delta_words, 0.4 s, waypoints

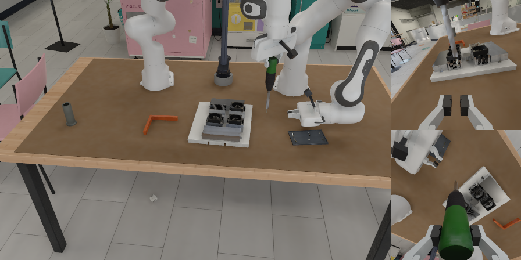R 280 606 1275, 0 100 0, -82 0 -57, 37. L 377 838 1257, -99 8 14, 15 21 97, 11. Camera 939, -2 59 81, 100 3 0

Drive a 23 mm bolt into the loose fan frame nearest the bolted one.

R left 83 down 3 away 17 ccw 26 close 37 L right 7 down 1 near 1 tipnear 25 cw 4 tipright 5
